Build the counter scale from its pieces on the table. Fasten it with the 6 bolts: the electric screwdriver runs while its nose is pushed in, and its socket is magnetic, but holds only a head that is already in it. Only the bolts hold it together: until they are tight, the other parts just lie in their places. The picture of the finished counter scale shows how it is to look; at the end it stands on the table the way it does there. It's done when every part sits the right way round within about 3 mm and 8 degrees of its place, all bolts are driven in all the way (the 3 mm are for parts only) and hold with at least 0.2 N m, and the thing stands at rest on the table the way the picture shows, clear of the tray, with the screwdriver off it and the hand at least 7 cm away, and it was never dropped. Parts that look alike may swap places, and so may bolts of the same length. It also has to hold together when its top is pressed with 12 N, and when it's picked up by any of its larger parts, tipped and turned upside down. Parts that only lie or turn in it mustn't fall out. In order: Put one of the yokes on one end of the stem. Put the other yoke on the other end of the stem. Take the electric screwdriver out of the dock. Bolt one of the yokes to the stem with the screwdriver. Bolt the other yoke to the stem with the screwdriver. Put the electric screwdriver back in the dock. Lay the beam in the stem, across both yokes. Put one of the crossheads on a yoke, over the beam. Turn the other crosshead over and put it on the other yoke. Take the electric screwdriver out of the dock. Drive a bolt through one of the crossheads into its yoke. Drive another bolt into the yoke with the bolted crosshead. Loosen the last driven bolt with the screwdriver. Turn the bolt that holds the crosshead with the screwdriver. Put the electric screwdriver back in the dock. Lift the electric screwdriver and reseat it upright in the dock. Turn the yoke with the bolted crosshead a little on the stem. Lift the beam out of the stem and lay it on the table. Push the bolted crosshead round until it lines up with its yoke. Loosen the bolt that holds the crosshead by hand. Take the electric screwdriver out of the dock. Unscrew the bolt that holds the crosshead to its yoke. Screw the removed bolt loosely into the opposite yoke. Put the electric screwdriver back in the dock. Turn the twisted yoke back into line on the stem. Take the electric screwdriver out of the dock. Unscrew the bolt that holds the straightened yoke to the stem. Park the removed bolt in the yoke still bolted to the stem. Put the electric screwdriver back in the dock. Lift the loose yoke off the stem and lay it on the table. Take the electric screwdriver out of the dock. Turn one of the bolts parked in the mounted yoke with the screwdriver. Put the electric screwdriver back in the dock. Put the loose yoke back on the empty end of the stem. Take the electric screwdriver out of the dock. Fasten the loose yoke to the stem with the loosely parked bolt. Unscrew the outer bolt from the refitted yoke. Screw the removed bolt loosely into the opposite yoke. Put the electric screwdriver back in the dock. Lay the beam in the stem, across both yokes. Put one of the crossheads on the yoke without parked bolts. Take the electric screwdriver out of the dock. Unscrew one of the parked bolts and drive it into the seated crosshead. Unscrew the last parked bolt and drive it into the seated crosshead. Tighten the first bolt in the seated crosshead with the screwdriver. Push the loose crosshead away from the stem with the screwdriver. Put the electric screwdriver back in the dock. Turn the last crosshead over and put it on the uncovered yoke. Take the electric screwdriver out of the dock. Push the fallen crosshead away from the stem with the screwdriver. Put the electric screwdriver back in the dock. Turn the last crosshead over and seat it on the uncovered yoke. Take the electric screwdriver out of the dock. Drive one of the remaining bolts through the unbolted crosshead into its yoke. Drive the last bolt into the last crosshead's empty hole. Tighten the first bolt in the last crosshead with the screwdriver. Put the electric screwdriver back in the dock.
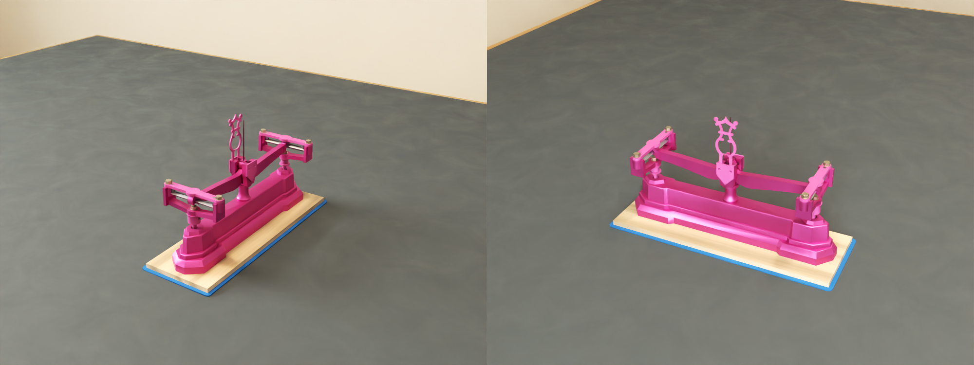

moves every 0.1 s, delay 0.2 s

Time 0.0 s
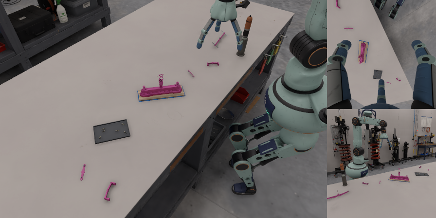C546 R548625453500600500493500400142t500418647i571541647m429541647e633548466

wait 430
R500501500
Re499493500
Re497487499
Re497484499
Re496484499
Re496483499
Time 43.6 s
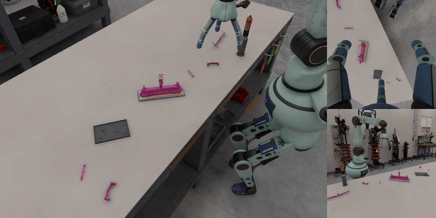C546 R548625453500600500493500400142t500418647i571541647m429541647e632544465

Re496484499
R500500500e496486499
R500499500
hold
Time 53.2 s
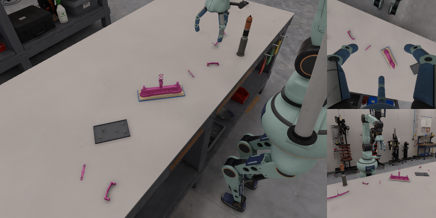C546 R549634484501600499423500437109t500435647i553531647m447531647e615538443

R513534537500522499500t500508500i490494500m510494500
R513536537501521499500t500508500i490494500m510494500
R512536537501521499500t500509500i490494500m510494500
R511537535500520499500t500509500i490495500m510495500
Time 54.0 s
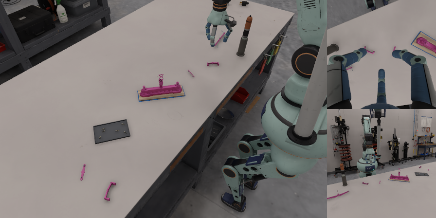C546 R559663514502600496400502493062t500455647i531518647m469518647e600546463

R510540530502516500500t500515495i478487491m522487491
R510541531502516500500t500520493i473485487m527485487
R509539530502515500500t500498502i509505503m491505503
R508535527502513501500
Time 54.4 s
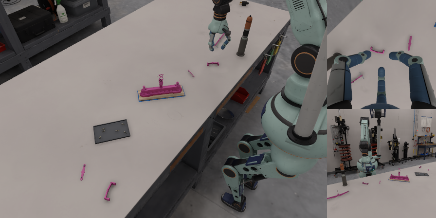C546 R564683529501600497403502522027t500472644i515509641m484509641e593559481

R506527520502509501500
R504519513502506500500t500497501
R502511507502504500500
R501504503
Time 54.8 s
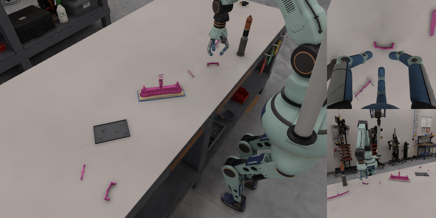C546 R567697540501600498408501539049t500466647i528516646m472516646e591568491

hold
R500500500
hold
hold
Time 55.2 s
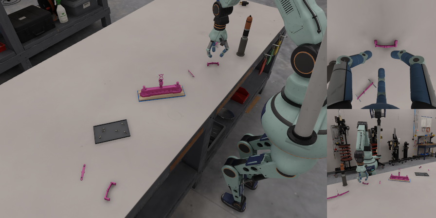C546 R567699541500600500409500541051t500466647i529517646m471517646e591569492

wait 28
R499502497
R498506493
R497511489500501500500
R496515484
R496517484499501500500
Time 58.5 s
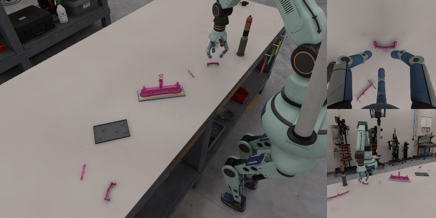C546 R567701539500600500409500541051t500466647i529517646m471517646e590569492

R497516487
R499513492
R499509497
R499505501
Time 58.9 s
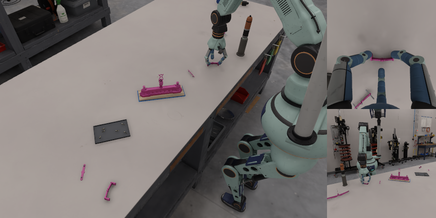C546 R565708533501600499409501543051t500466647i529517646m471517646e587572492

R499502504
R500500506
R500499507
R500497508
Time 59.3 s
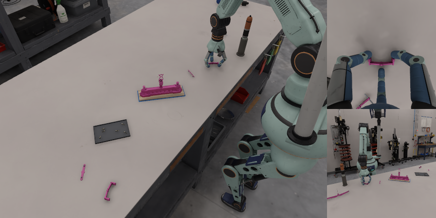C546 R565709534501600499409501542051t500466647i529517646m471517646e587573493

R500494509
R499493510
R499494511
R499494511
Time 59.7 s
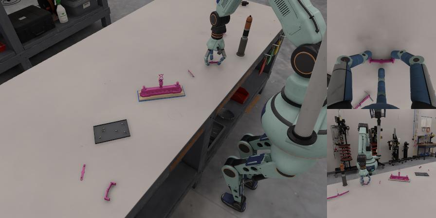C546 R565708537500600499409501543051t500466647i529516646m471517646e587574494

R499493510t500499500i501501500m499501500
R499491509t500498500i502501500m498501500
R499490505t500499500i501501500m499501500
R500489499t500490500i509505500m491505500
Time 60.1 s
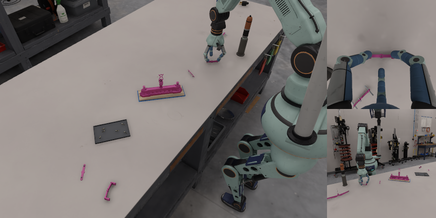C546 R564705542500600499410501543052t500466647i530517646m471517646e589573495

R501489493t500494500i505503500m495503500
R501490491t500489500i509506500m490506500
R500493492t500491500i508505500m492505500
R500496495
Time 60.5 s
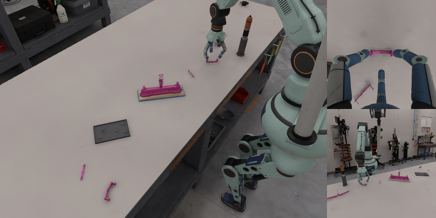C546 R564700541500600499409501542067t500458647i536520647m464520647e590570492

R500498498
hold
hold
hold
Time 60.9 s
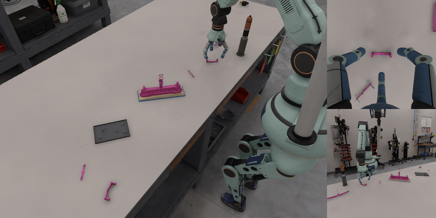C546 R565698539500600499409501543083t500450647i543525647m458525647e590568491

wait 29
R500502502
R500505505
R500508510500501501500
R499512515
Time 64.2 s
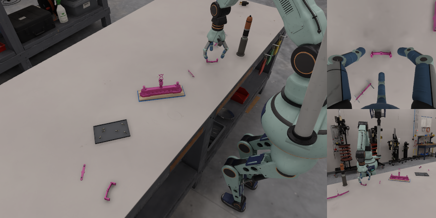C546 R564699540501600499409501542084t500450647i543525647m457525647e590570492

R499514515501501500500
R500513512
R500511508
R500509504
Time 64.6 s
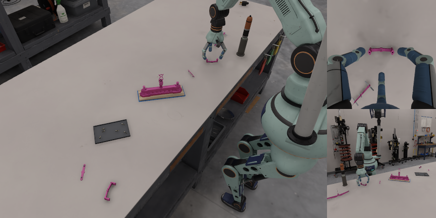C546 R564705546500600499410500544084t500450647i543525647m457525647e589575496

R500507501
R500505500
R500504500
hold
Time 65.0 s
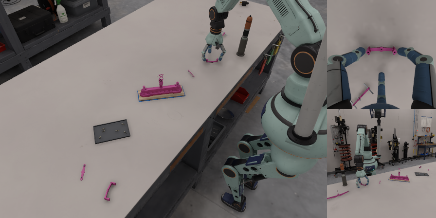C546 R564708547500600500410500544084t500450647i543525647m457525647e588578498

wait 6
Ri499500500
Rt500504500i495497500m505497500
Rt500505499i494496499m506496499
Rt500505499i494496499m507496499
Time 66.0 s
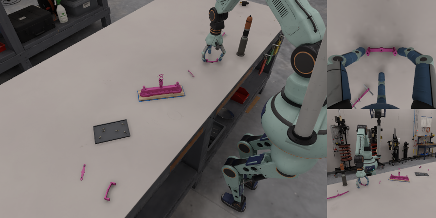C546 R564708547500600500410500544083t500450647i543525647m457525647e588578498

Rt500501500i499499500m501500500
Rt500504500i495496500m503498500
Rt500505500m503498500
Rt500506500i494495500m504497500
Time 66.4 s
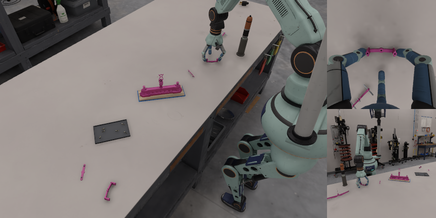C546 R564708547500600500410500544074t500453647i539523646m463521646e588578498

Rt500506499i495495499m503498500
Ri495494499
hold
hold
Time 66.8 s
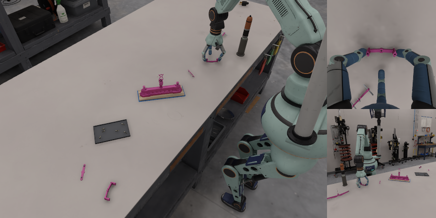C546 R564708547500600500410500544069t500454647i538524647m467519646e588578498

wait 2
Ri496493499
R500498500
R500497500
R500496500
R500494500
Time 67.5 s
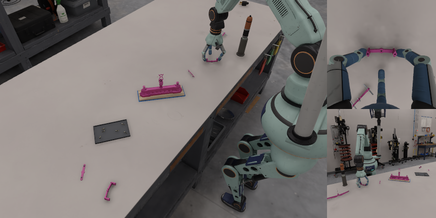C546 R564708547500600500410500544069t500454646i538524647m467519646e588578498

R500491500
R500489500
R501488500
R501488500
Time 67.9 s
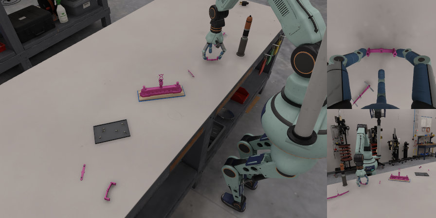C546 R564704547500600500410500544069t500454646i538524647m467519646e589575496

R500492500
R500497500
Ri496493499
hold
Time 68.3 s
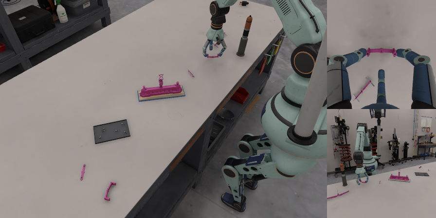C546 R564701547500600500410500544069t500454646i538523647m467519646e590573495

hold
hold
Ri495493499
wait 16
Rt500505500
hold
hold
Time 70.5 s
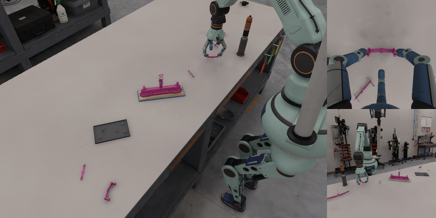C546 R564701547500600500410500544070t500454646i538523647m467519646e590573495

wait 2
R499498499500499500500
R496493498500497500500
R492485496500494500500
R487477492500489500500
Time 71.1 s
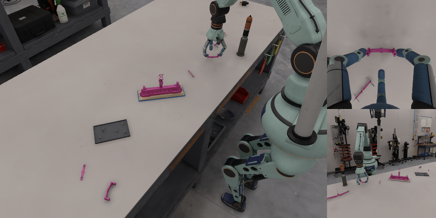C546 R564700547500600500410500543070t500454647i538523647m467519646e590573495

R480471487501485500500
R473469482501483500500
R468469478500481501500
R464473475500481501500
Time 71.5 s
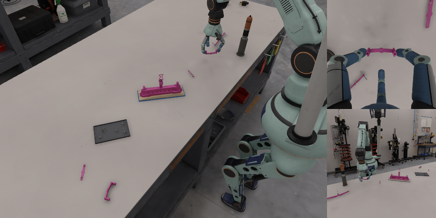C546 R557689542500600501403499525070t500454647i538523647m467519646e589565486

R462477473500481501500
R461479472500481501500
R462481470500481501500
R462484470500481501500
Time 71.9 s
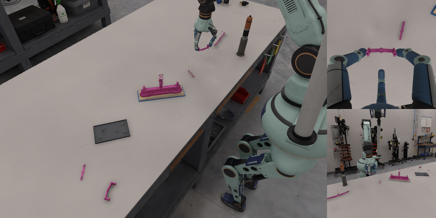C546 R543679533498600501400498500070t500454647i538523647m467519646e587561479

R461486469500482501500
R460488468500483502500
R459491467500482502500
R458493466500482501500
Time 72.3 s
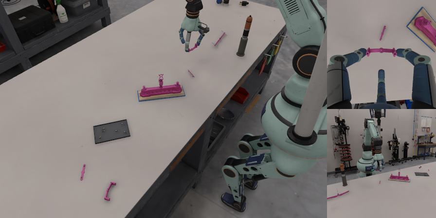C546 R524671517497600501405497468070t500454647i538523647m467519646e581559470

R458496466500483501500
R458498467500483501500
R459500467500483501500
R459503466500483501500
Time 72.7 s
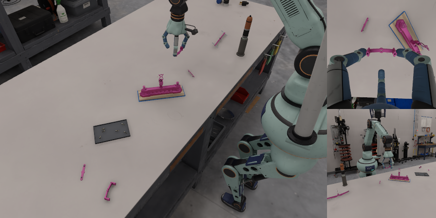C546 R508668504495600501415496447070t500454647i538523647m467519646e576561466

R460506466500483501500
R460509468500482501500
R461513469500482500500
R463520470500482499500
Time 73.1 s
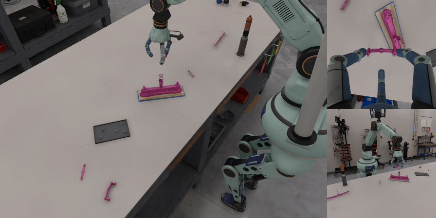C546 R487670487495600500435496424070t500454647i538523647m467519646e563570460

R468525473501482498500
R474526478501484498500
R481524484500487498500
R488519490500491498500
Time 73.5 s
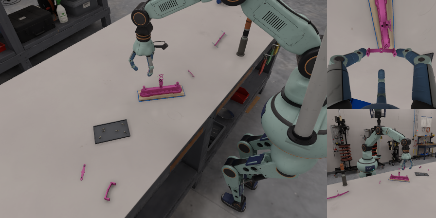C546 R472679474498600499458499409070t500454647i538523647m467519646e551585455

R494512495500495499500
R498505498500498500500
hold
R500500500
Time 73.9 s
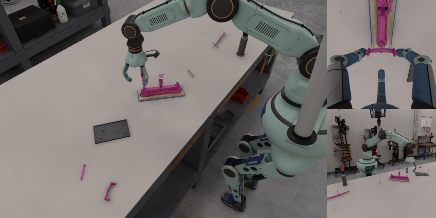C546 R468686470501600499470500405070t500454647i538523647m467519646e547592454

hold
hold
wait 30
R500502500
R500504500
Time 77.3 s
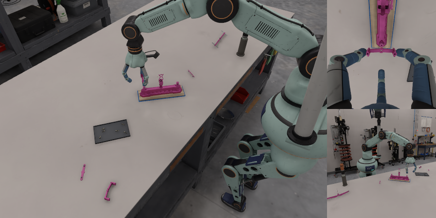C546 R468686470500600499470500405070t500454647i538523647m467519646e547592454

R500507500
R501509500
R501510500
R501509500
